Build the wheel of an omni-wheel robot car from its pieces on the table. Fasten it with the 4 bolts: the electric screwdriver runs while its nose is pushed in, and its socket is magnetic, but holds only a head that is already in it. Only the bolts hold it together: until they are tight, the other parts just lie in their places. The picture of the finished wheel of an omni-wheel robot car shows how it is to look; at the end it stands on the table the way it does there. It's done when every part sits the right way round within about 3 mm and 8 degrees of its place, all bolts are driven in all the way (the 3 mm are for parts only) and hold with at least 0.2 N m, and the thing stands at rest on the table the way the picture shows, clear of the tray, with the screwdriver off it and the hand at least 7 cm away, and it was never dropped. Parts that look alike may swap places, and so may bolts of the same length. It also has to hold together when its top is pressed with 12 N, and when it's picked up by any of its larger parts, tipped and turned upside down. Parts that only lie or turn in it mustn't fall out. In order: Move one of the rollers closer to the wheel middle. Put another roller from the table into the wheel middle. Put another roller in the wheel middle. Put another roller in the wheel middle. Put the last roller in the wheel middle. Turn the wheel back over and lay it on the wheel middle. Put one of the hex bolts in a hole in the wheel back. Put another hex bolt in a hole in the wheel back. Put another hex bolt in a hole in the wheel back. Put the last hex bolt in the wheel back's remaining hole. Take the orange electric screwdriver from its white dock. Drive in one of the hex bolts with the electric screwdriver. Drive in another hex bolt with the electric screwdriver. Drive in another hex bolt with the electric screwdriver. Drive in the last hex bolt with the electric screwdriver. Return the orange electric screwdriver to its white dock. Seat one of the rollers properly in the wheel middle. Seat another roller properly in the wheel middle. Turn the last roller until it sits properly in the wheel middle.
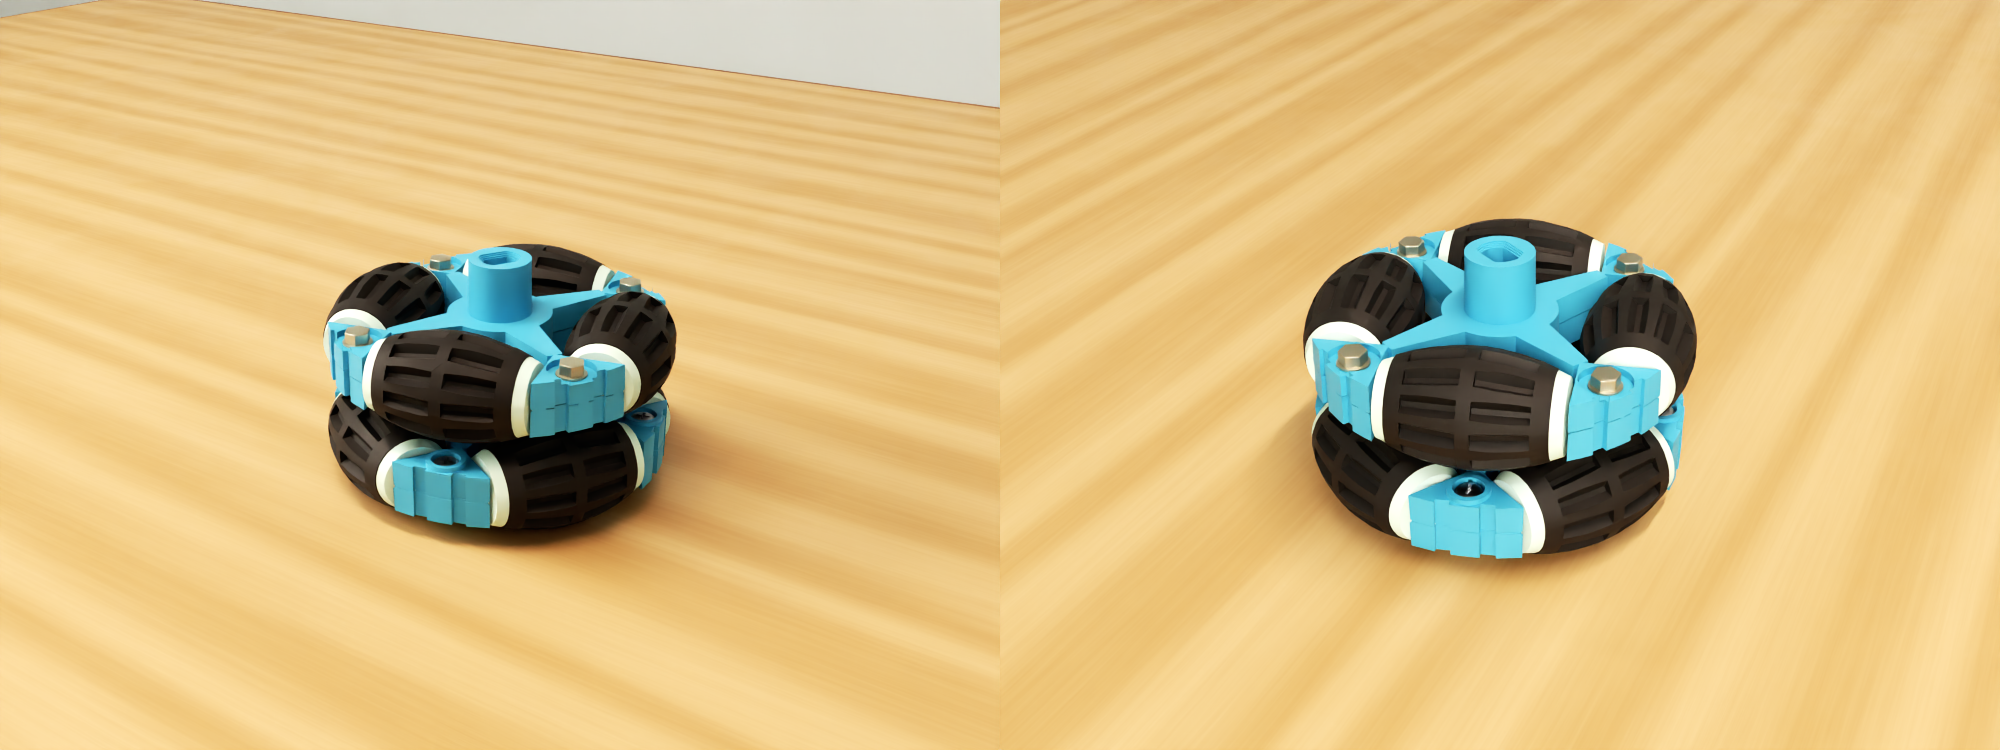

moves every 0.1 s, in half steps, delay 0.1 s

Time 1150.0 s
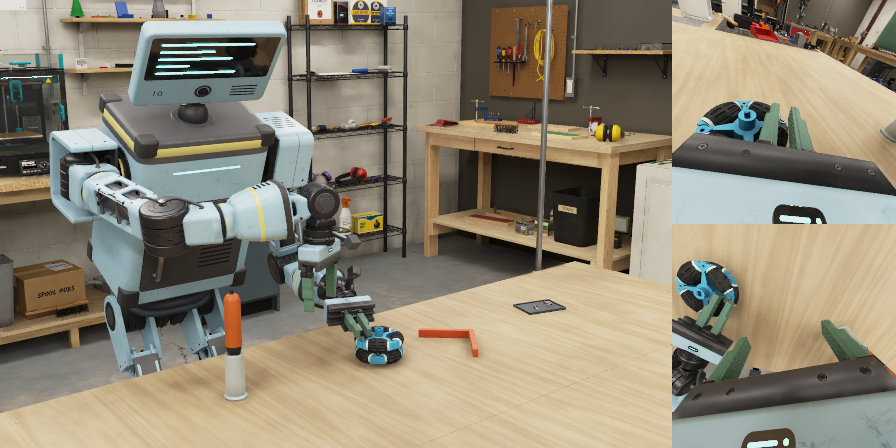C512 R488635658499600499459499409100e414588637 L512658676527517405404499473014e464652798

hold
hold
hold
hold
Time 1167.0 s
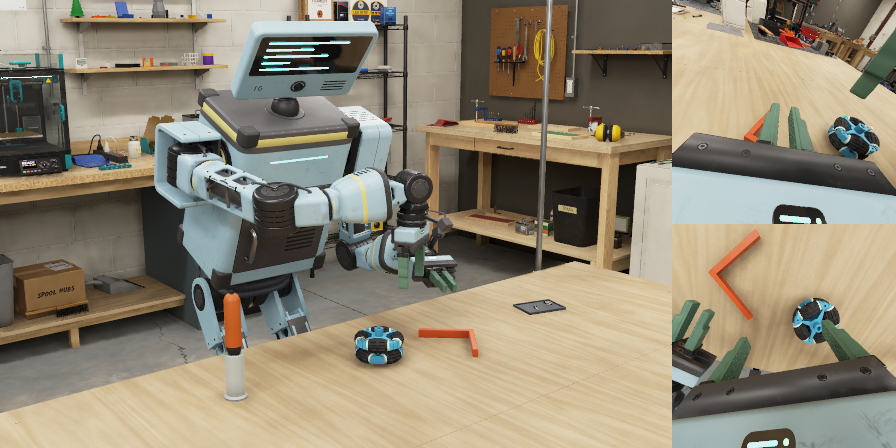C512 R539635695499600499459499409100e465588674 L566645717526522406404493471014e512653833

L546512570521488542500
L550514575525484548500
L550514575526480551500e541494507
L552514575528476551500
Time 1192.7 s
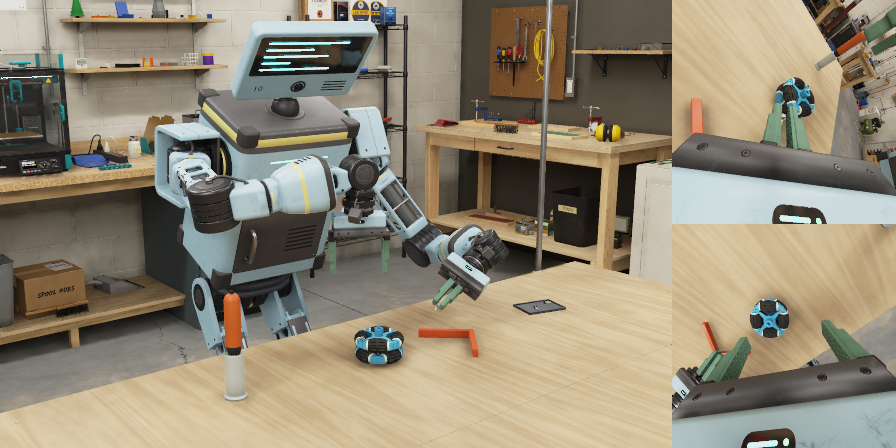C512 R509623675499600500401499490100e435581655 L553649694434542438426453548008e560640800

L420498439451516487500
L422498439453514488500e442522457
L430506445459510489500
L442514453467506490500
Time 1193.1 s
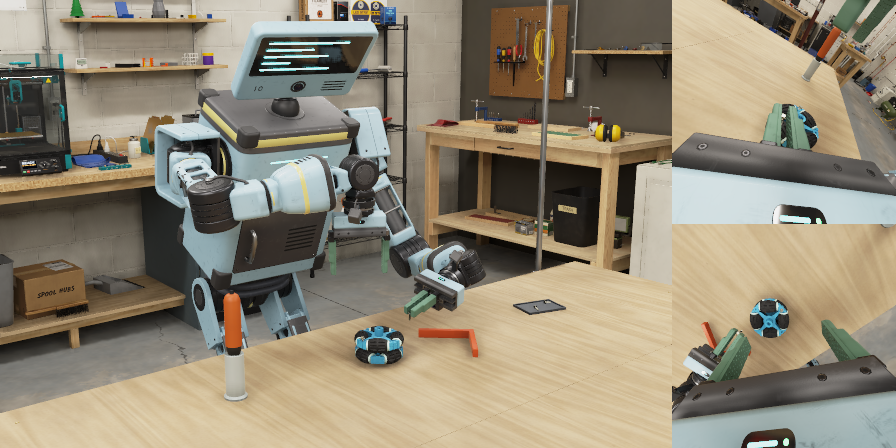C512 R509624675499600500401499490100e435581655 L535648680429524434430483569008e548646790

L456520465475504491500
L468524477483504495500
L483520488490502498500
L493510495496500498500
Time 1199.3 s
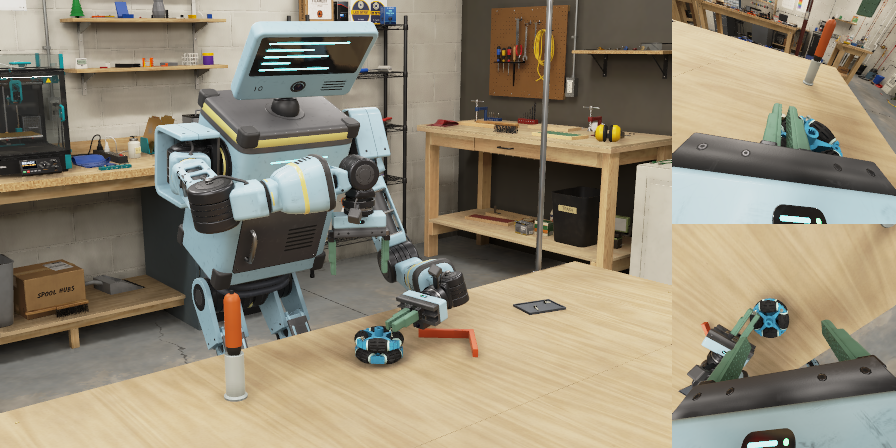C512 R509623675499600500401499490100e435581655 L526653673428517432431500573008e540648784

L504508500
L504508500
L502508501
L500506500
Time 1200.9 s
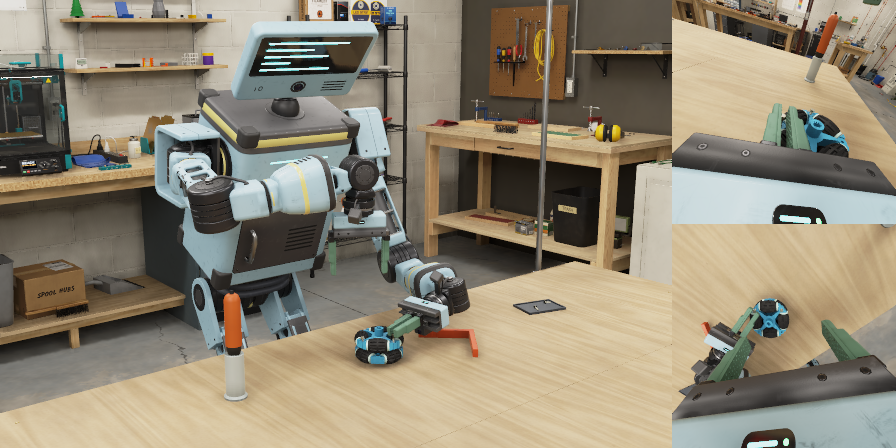C512 R509624675499600500401499490100e435581655 L527657673428516432431500573008e539648784

hold
hold
hold
hold
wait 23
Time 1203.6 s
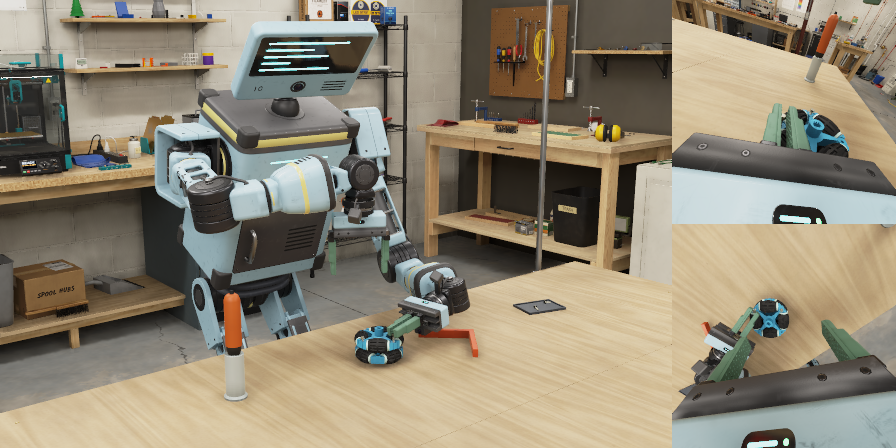C512 R509623675499600500401499490100e435581655 L527657673428516432431500573008e539648784

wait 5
L500498500
hold
hold
hold
L500502500
hold
L500502500
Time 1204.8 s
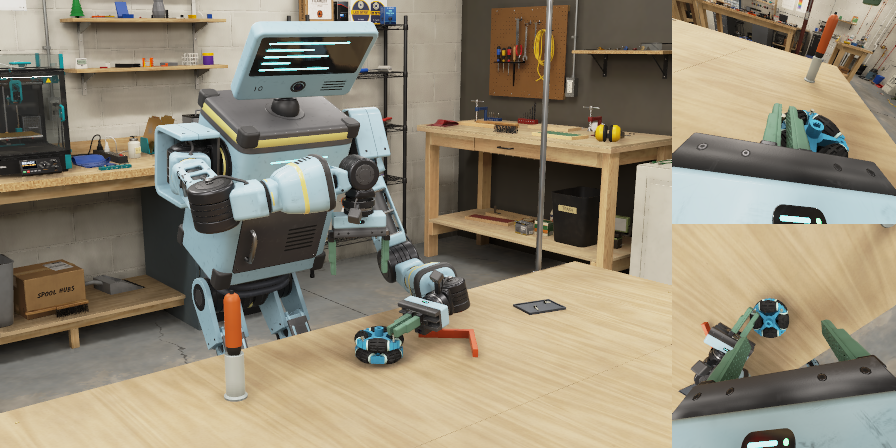C512 R509623675499600500401499490100e435581655 L527657673428516432431500573008e539648784

L500502500
L500504500
L500506500
L500500500
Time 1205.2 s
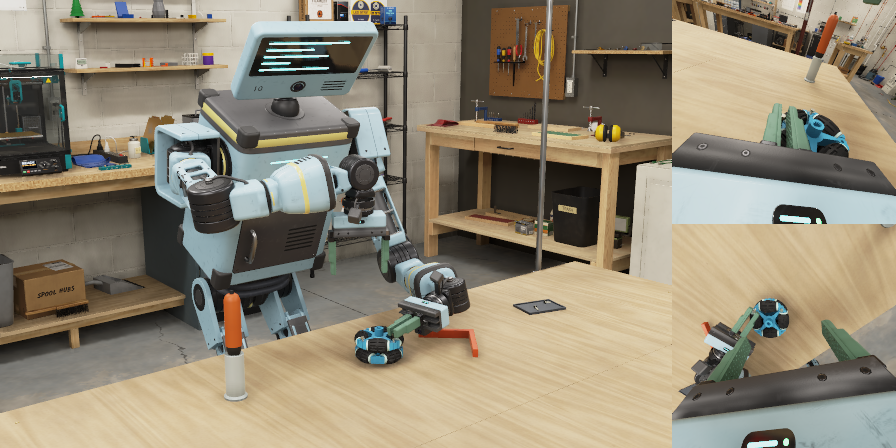C512 R509623675499600500401499490100e435581655 L527657673428516432431500573008e539648784

hold
hold
hold
hold
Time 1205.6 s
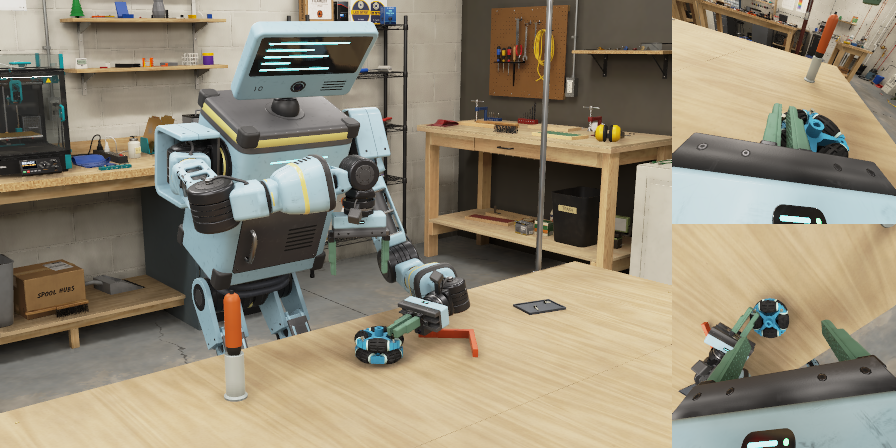C512 R509624675499600500401499490100e435581655 L527657673428516432431500573008e539648784

hold
hold
hold
hold
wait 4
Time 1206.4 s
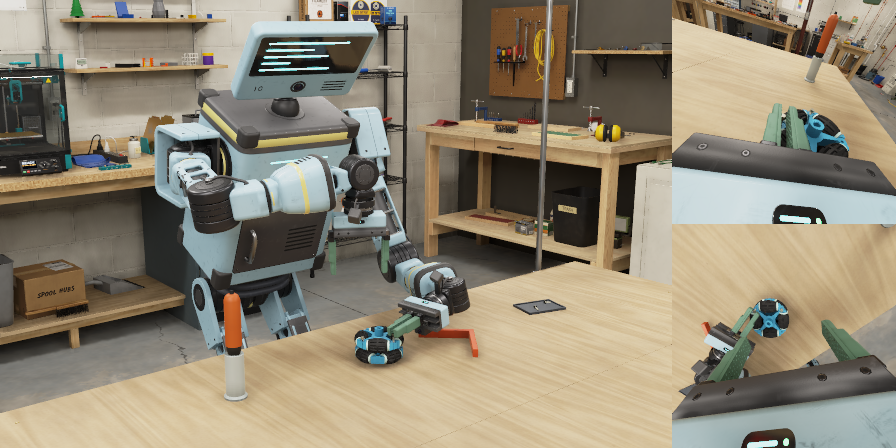C512 R509623675499600500401499490100e435581655 L527657673428516432431500573008e539648784

hold
hold
hold
hold
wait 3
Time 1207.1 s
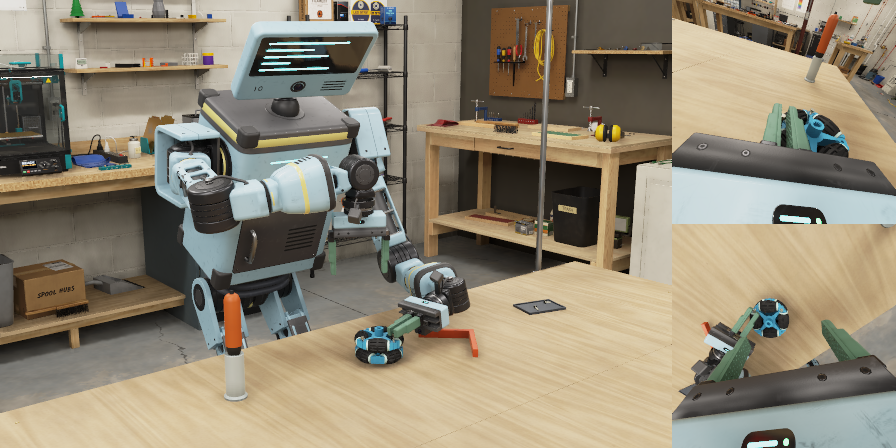C512 R509623675499600500401499490100e435581655 L527657673428516432431500573008e539648784

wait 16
L500498500
hold
hold
L502500501
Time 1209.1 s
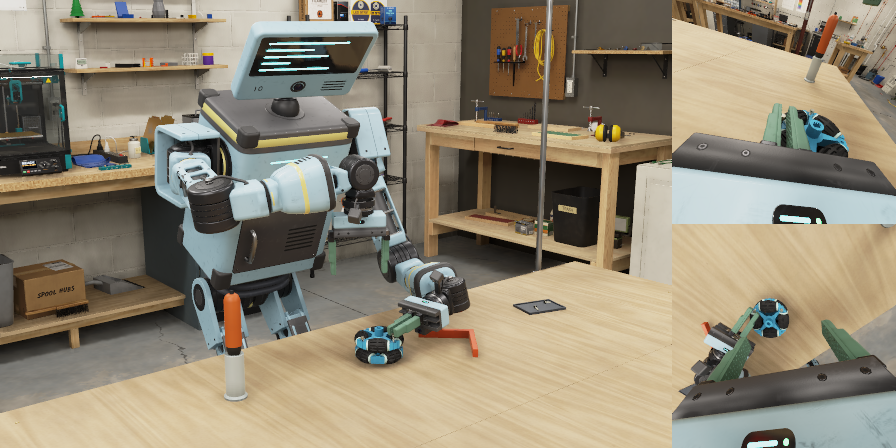C512 R509623675499600500401499490100e435581655 L527656673428516432431500573008e539648784

L502502501
hold
L500502500
L500504500
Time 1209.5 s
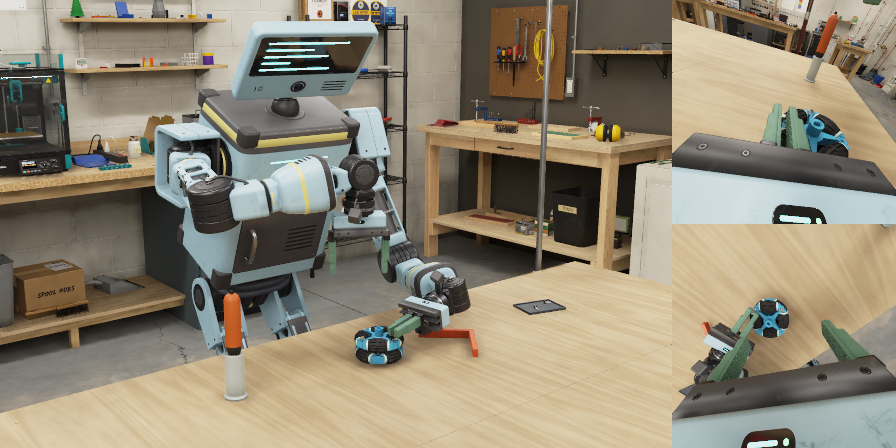C512 R509623675499600500401499490100e435581655 L527657673428516432431500573008e540648784

hold
L500500500
hold
hold
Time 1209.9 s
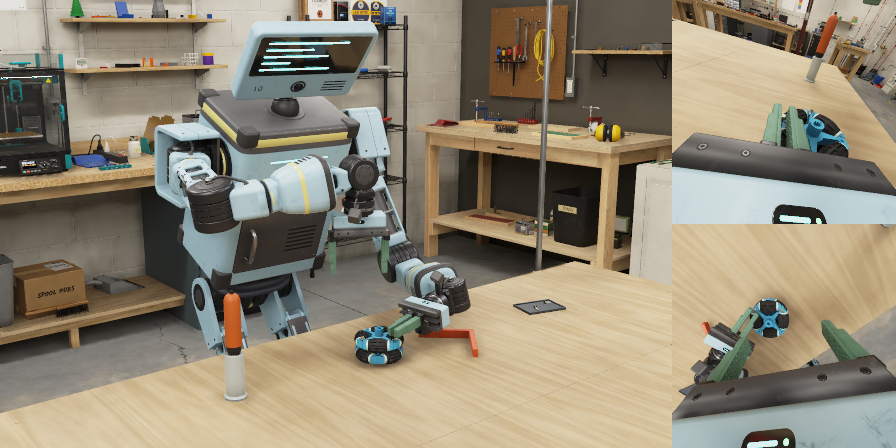C512 R509624675499600500401499490100e435581655 L527657674428516432431500573008e540647784

hold
hold
hold
hold
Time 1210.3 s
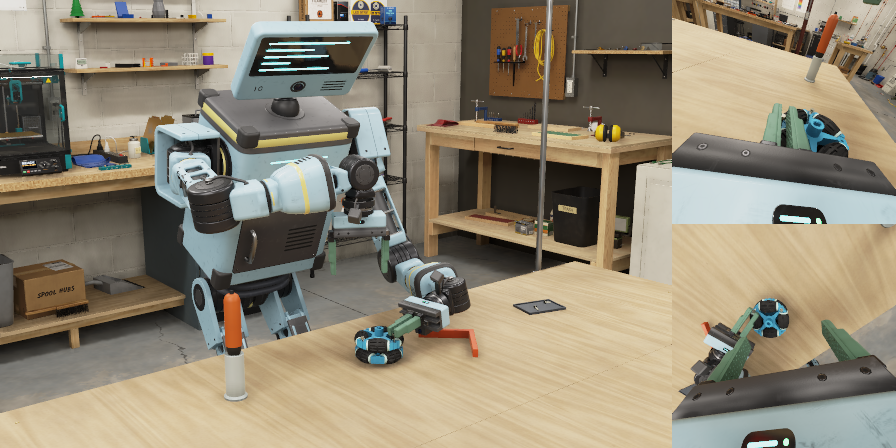C512 R509623675499600500401499490100e435581655 L527657674428516432431500573008e540648784

hold
hold
hold
hold
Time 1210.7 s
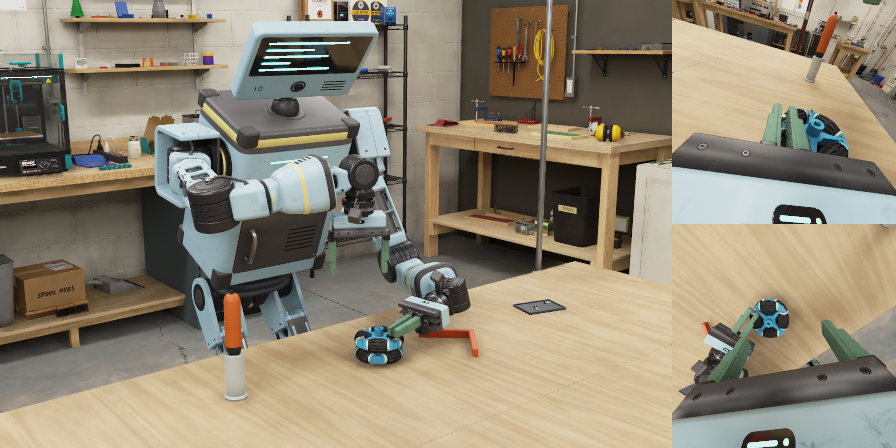C512 R509623675499600500401499490100e435581655 L527657674428516432431500573008e540647784

hold
hold
hold
hold
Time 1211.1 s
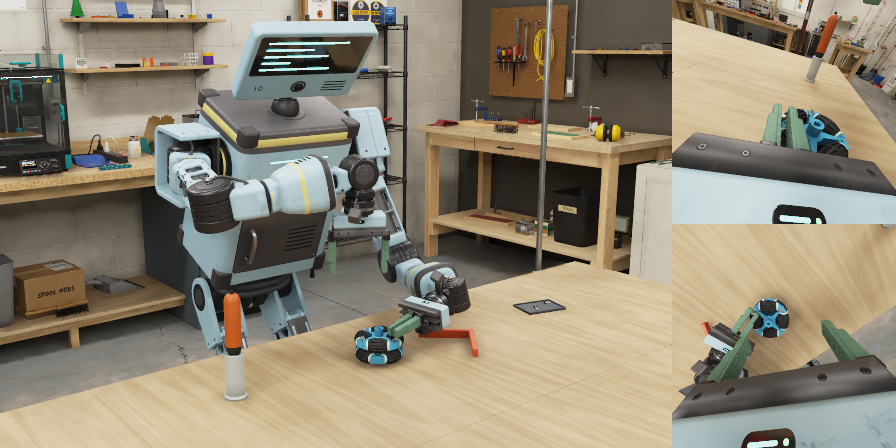C512 R509623675499600500401499490100e435581655 L527657674428516432431500573008e540647784

hold
hold
hold
hold
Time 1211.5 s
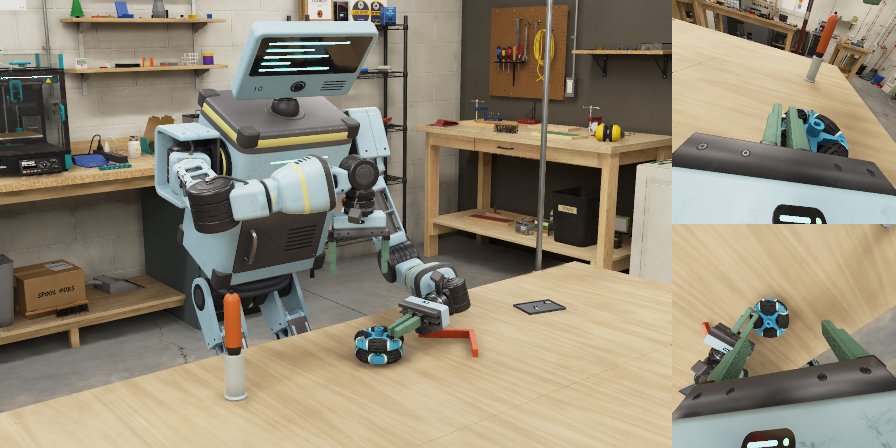C512 R509623675499600500401499490100e435581655 L527657674428516432431500573008e540647784

hold
hold
hold
hold
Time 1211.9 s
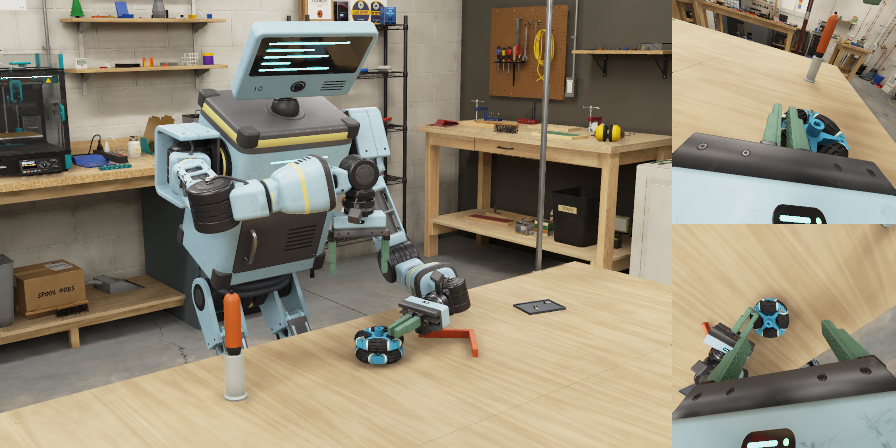C512 R509623675499600500401499490100e435581655 L527657674428516432431500573008e540647784

hold
hold
hold
hold
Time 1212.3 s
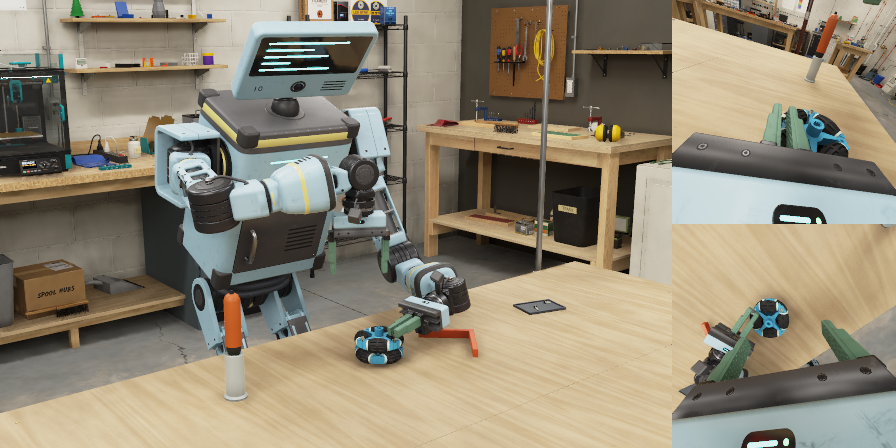C512 R509623675499600500401499490100e435581655 L527657674428516432431500573008e540647784

hold
hold
hold
hold
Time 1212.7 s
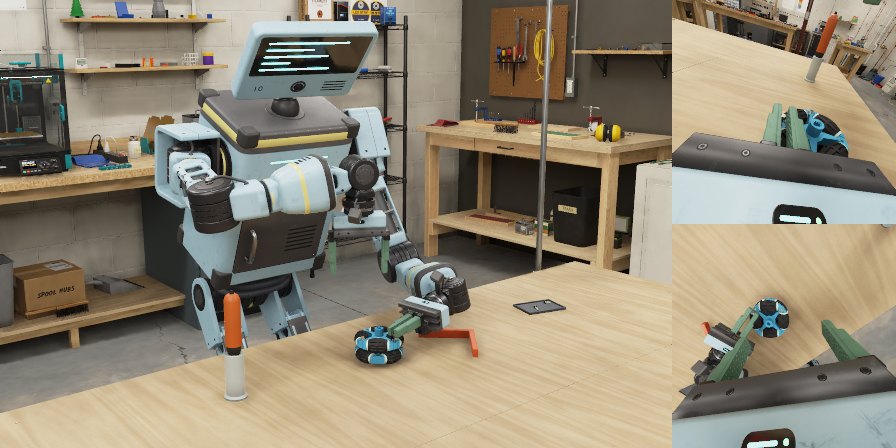C512 R509623675499600500401499490100e435581655 L527657674428516432431500573008e540647784

hold
hold
hold
hold
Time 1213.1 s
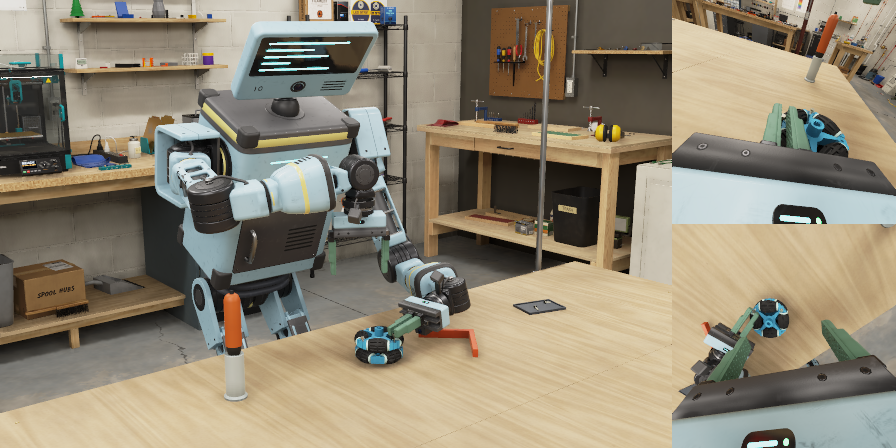C512 R509623675499600500401499490100e435581655 L527657674428516432431500573008e540647784

hold
L500498500
hold
L498498499
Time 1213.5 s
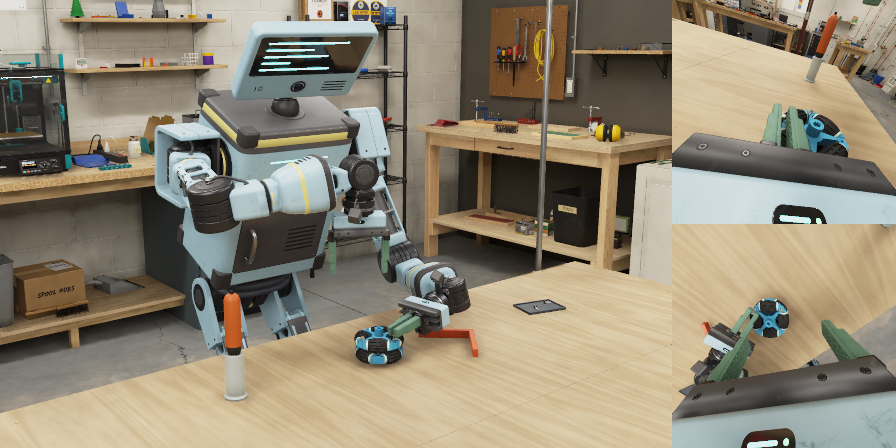C512 R509623675499600500401499490100e435581655 L527656674428516432431500573008e540647784

L498500499
L499502497
hold
L500502500
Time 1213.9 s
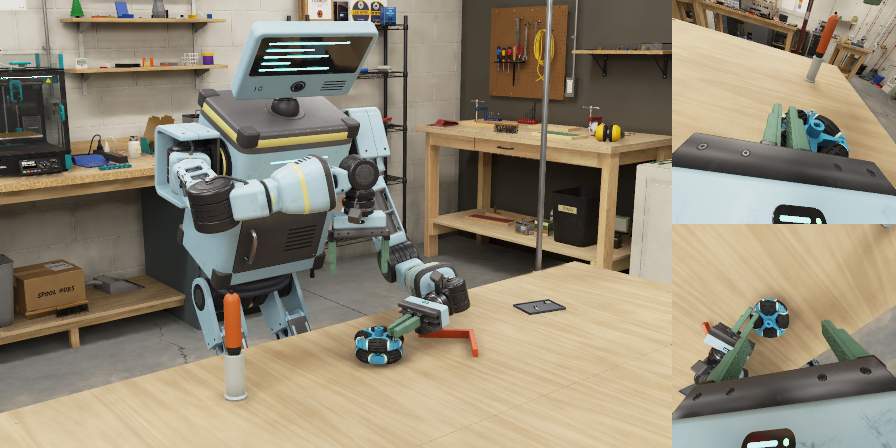C512 R509623675499600500401499490100e435581655 L527657673428516432431500573008e540647784

L500504500
hold
L500506500503500499500
hold
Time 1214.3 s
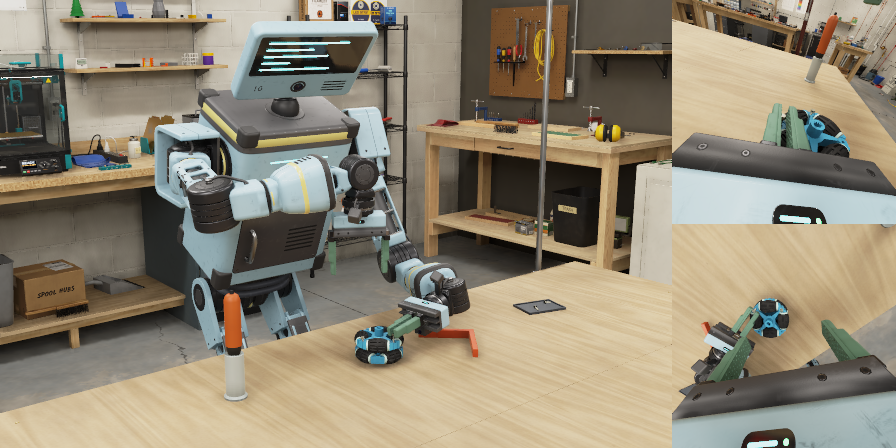C512 R509623675499600500401499490100e435581655 L527657673428516432431500573008e539647783

L500500500500500500500
hold
hold
hold
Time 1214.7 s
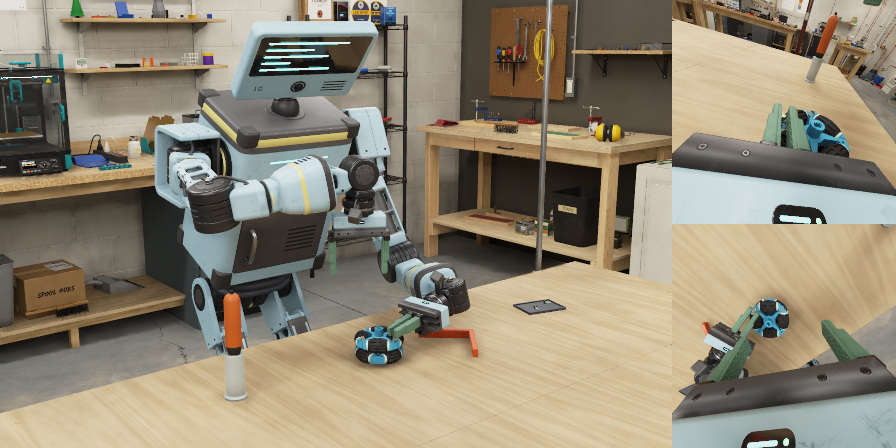C512 R509624675499600500401499490100e435581655 L527657673428516432431500573008e539647784

hold
hold
hold
hold
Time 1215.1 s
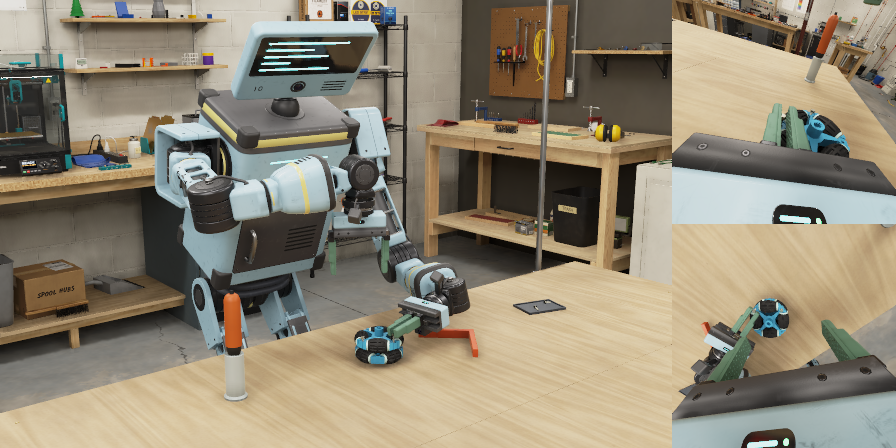C512 R509623675499600500401499490100e435581655 L527657673428516432431500573008e540647784

hold
hold
hold
hold
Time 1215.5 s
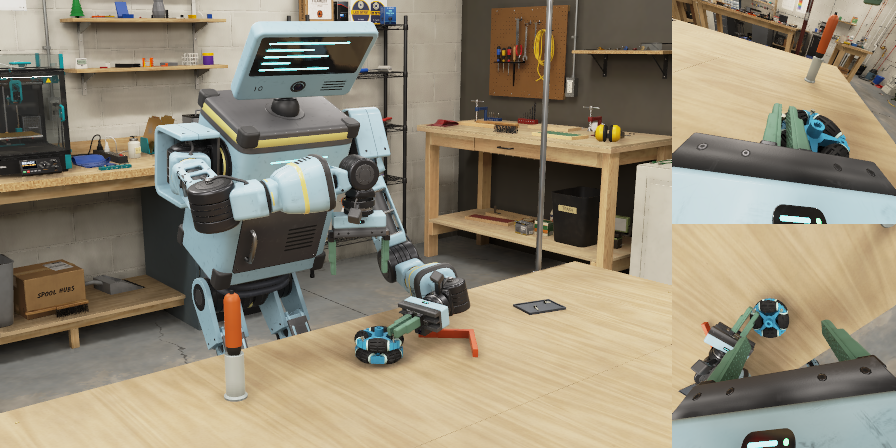C512 R509623675499600500401499490100e435581655 L527657673428516432431500573008e540647784

hold
hold
hold
hold
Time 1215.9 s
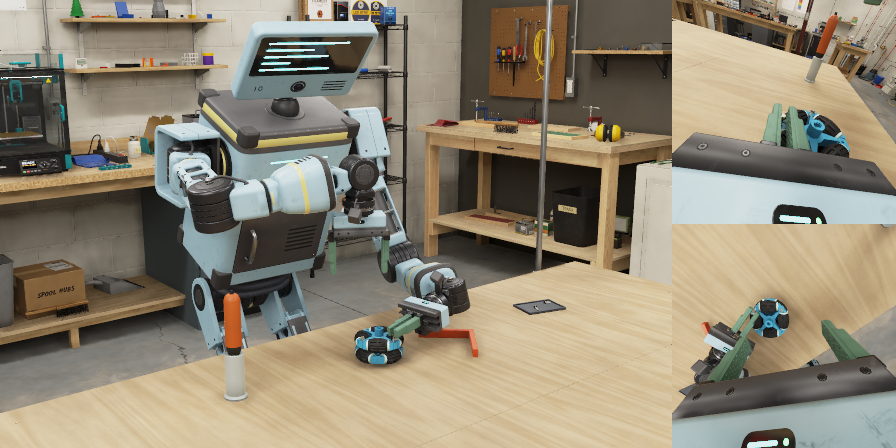C512 R509623675499600500401499490100e435581655 L527657673428516432431500573008e540647784

hold
hold
hold
hold
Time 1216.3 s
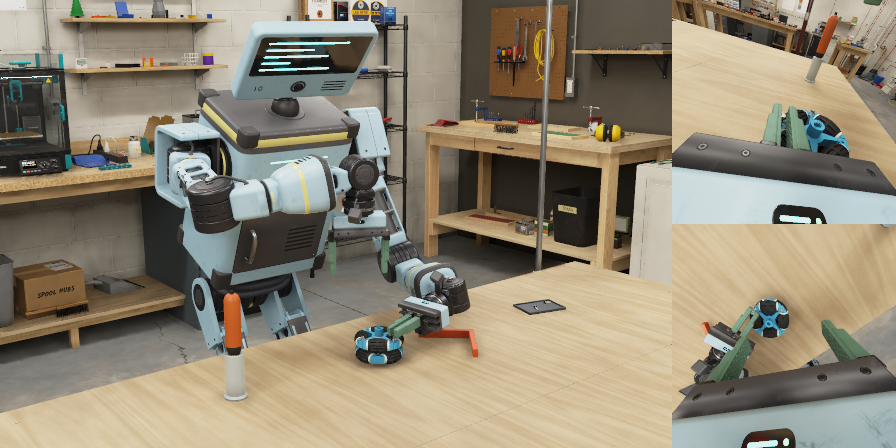C512 R509623675499600500401499490100e435581655 L527657673428516432431500573008e540647784

hold
hold
hold
hold
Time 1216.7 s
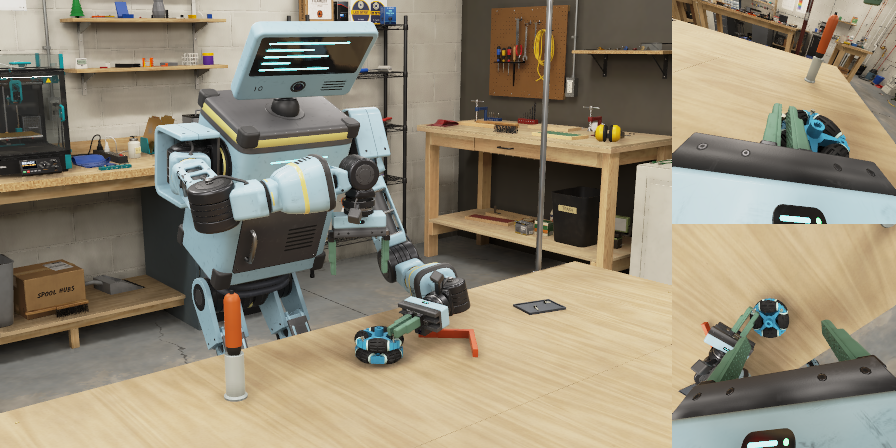C512 R509623675499600500401499490100e435581655 L527657673428516432431500573008e540647784

hold
hold
hold
hold
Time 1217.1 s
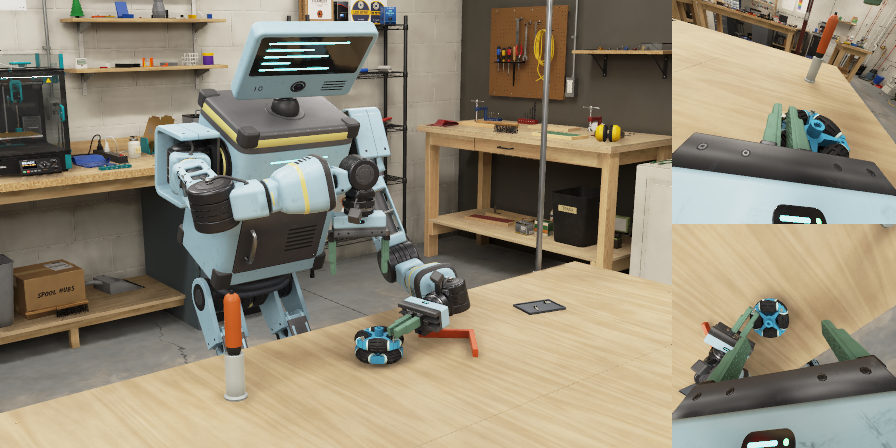C512 R509623675499600500401499490100e435581655 L527657673428516432431500573008e540647784

hold
hold
hold
hold
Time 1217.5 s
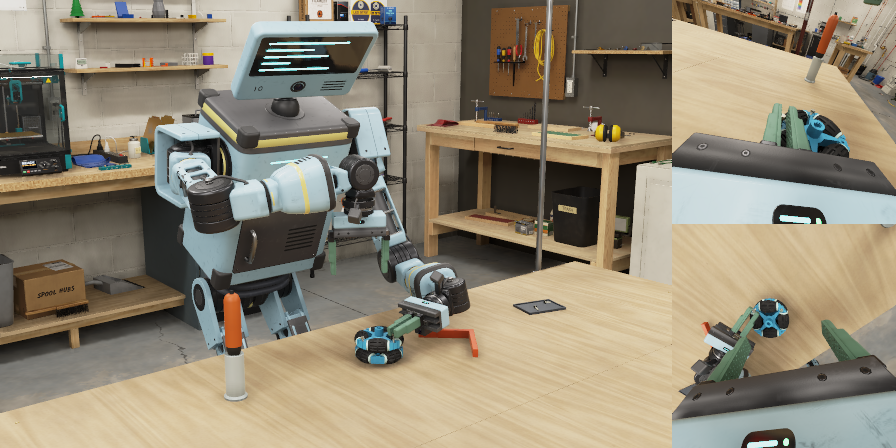C512 R509623675499600500401499490100e435581655 L527657673428516432431500573008e540647784

hold
hold
hold
L500500500503500499500
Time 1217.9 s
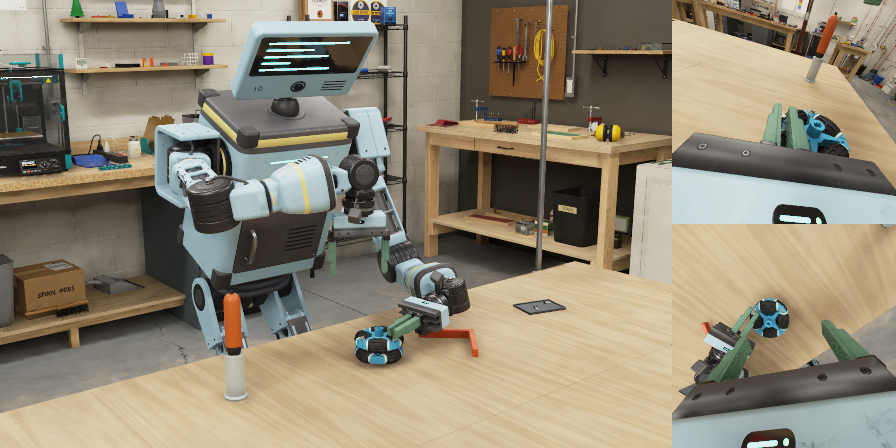C512 R509623675499600500401499490100e435581655 L527657673428516432431500573008e540647784

L500498500
L499498502
L500500504
hold
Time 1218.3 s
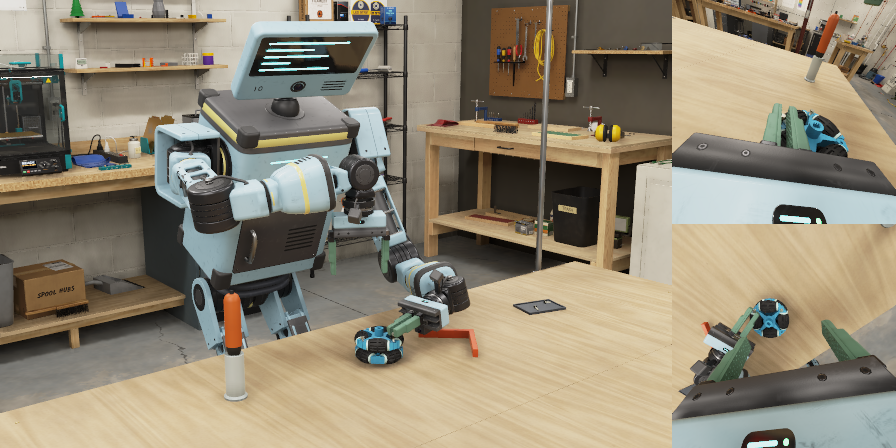C512 R509623675499600500401499490100e435581655 L527656673428517432431499573008e540647784

L500502500
hold
L500502500
L500504500
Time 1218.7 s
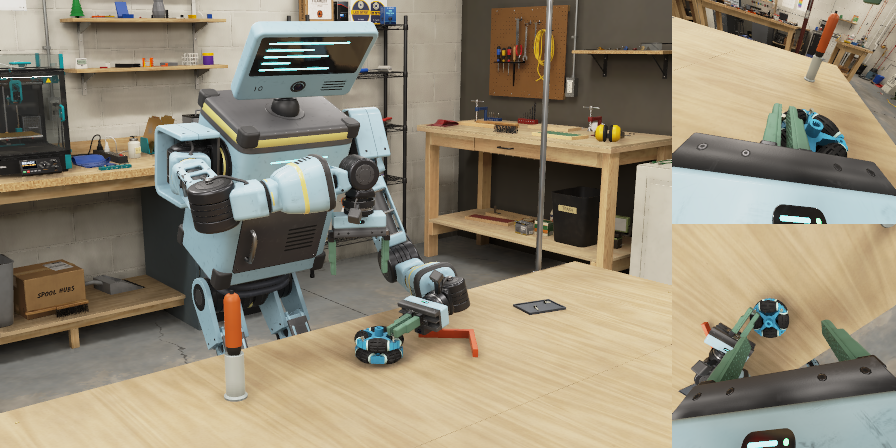C512 R509623675499600500401499490100e435581655 L527657674428517432431499573008e540647784

hold
L500500500
hold
hold
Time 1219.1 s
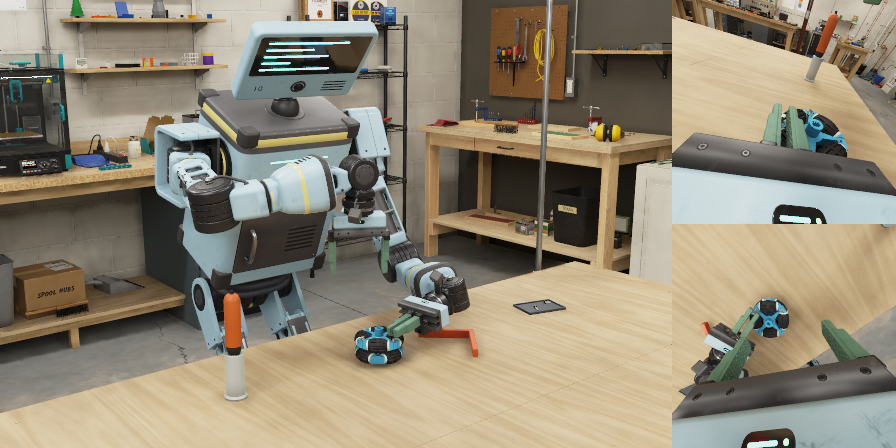C512 R509624675499600500401499490100e435581655 L527657674428517432431499573008e540648784

hold
hold
hold
hold
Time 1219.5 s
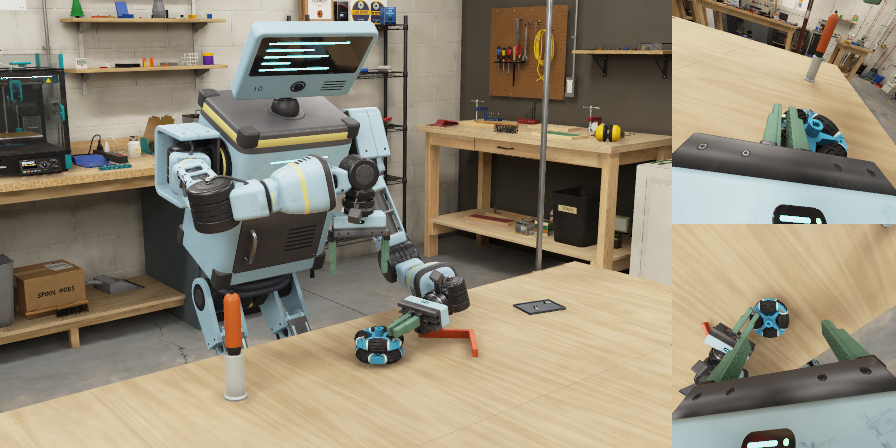C512 R509623675499600500401499490100e435581655 L527657674428517432431499573008e540648784

hold
hold
hold
hold
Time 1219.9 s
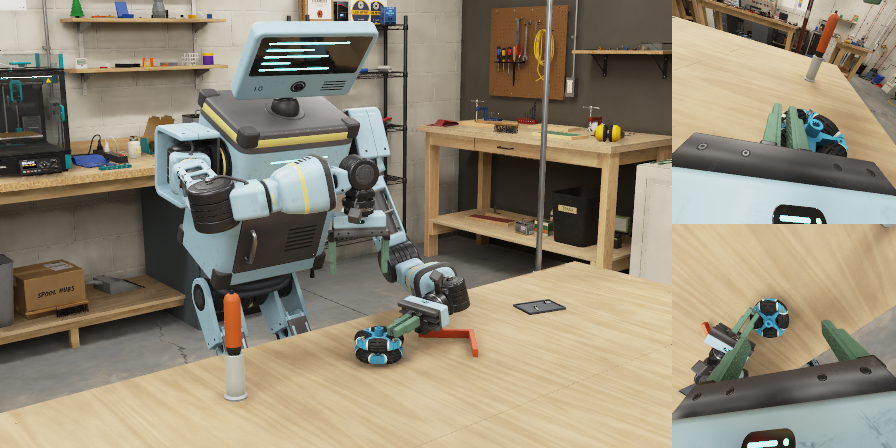C512 R509623675499600500401499490100e435581655 L527657674428517432431499573008e540647784

hold
hold
hold
hold
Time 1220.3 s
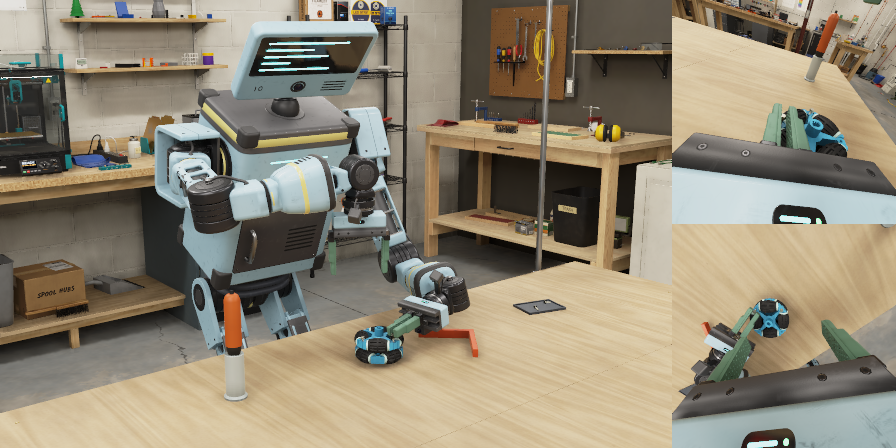C512 R509623675499600500401499490100e435581655 L527657674428517432431499573008e540647784

hold
hold
hold
hold
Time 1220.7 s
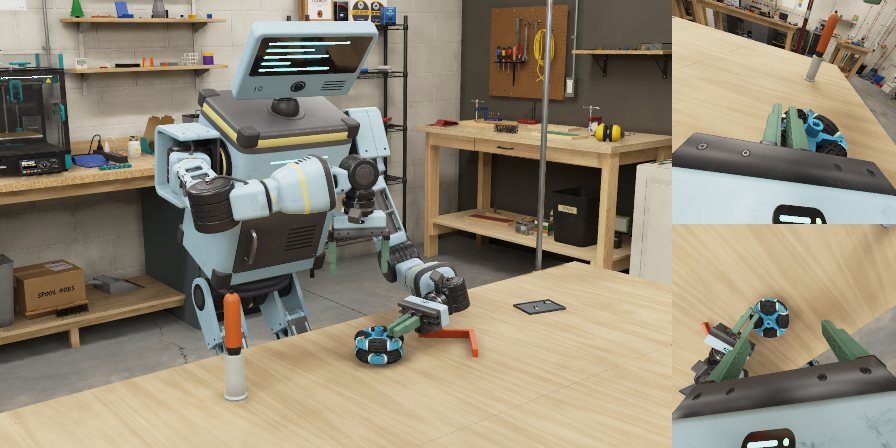C512 R509623675499600500401499490100e435581655 L527657674428517432431499573008e540647784

hold
hold
hold
hold
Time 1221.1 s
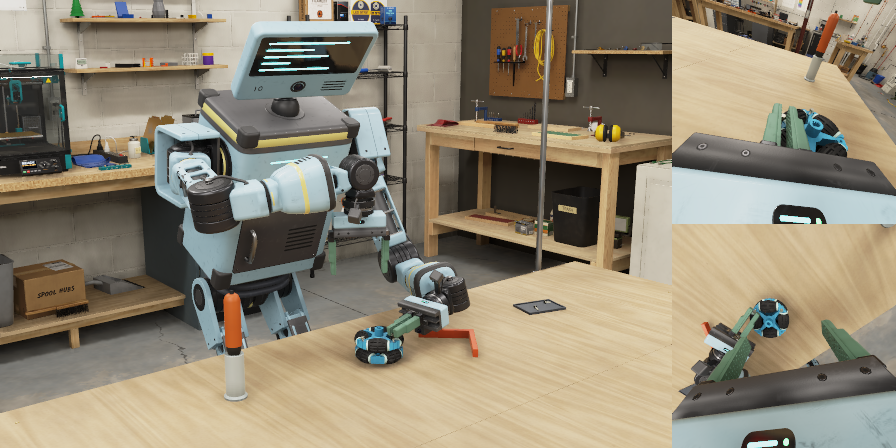C512 R509623675499600500401499490100e435581655 L527657674428517432431499573008e540647784

hold
hold
hold
hold
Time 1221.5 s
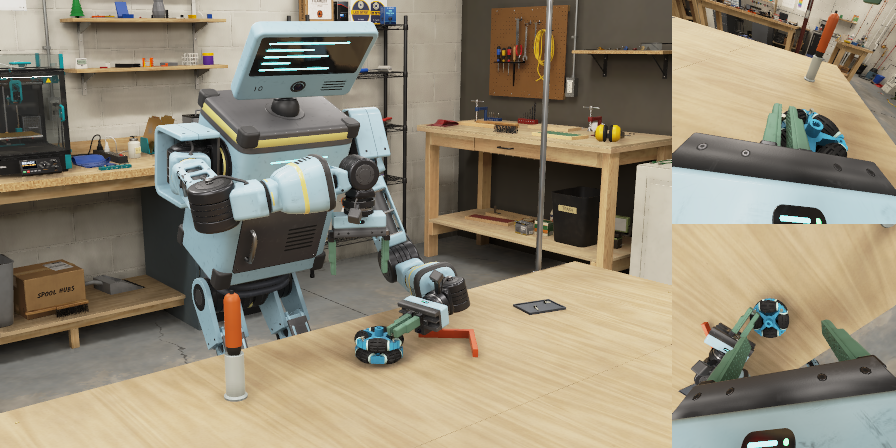C512 R509623675499600500401499490100e435581655 L527657674428517432431499573008e540647784

hold
hold
hold
hold
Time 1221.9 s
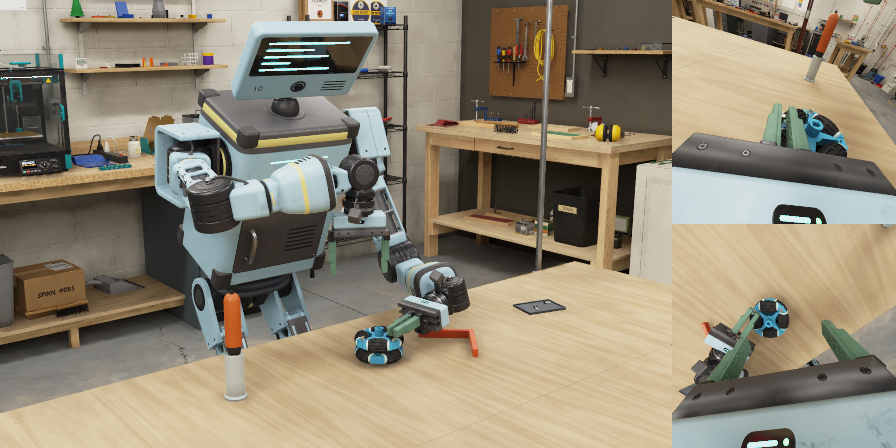C512 R509623675499600500401499490100e435581655 L527657674428517432431499573008e540647784

hold
hold
hold
hold
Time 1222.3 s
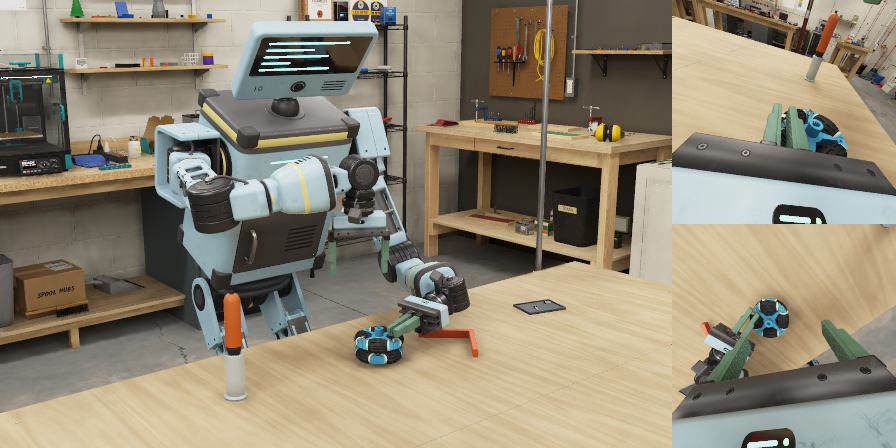C512 R509623675499600500401499490100e435581655 L527657674428517432431499573008e540647784

hold
hold
hold
hold
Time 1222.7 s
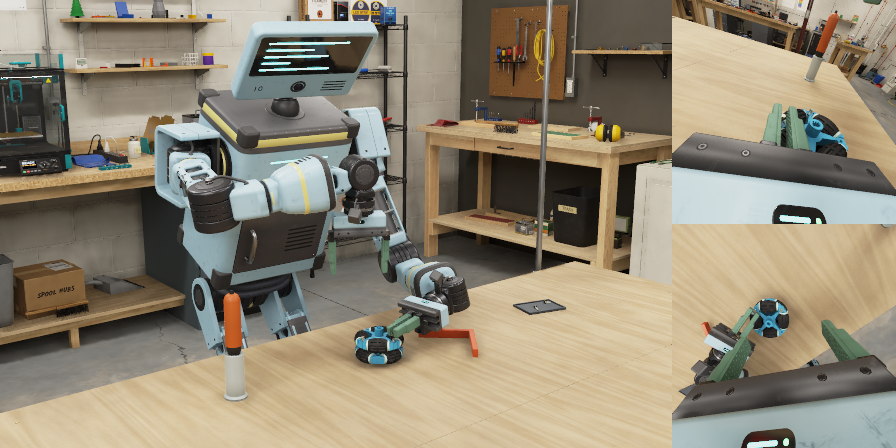C512 R509623675499600500401499490100e435581655 L527657674428517432431499573008e540647784

hold
hold
hold
hold
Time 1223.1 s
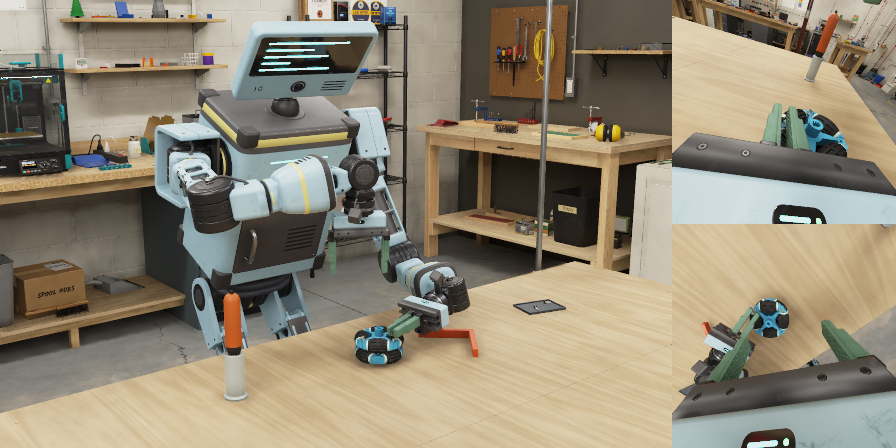C512 R509623675499600500401499490100e435581655 L527657674428517432431499573008e540647784

hold
hold
hold
hold
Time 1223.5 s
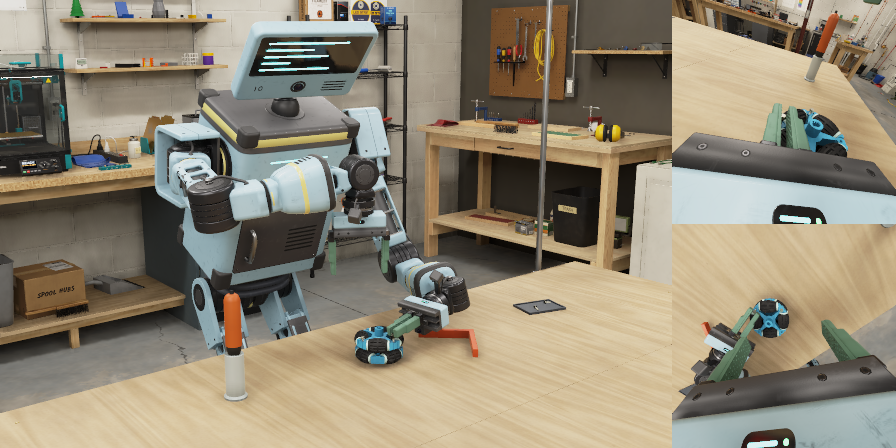C512 R509623675499600500401499490100e435581655 L527657674428517432431499573008e540647784

hold
hold
hold
hold
